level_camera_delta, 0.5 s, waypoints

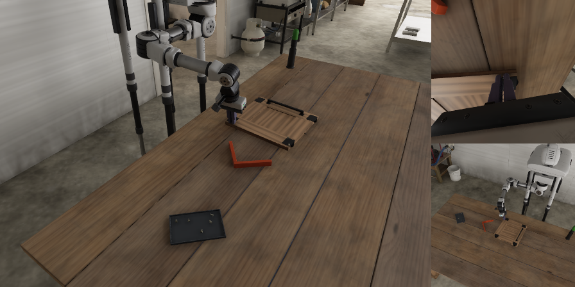R 70 642 1012, 10 97 22, -89 -1 46, 5. Base. Camera 672, 0 60 80, 100 0 0

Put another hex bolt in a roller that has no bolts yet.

R502501499500450499499 B500500500
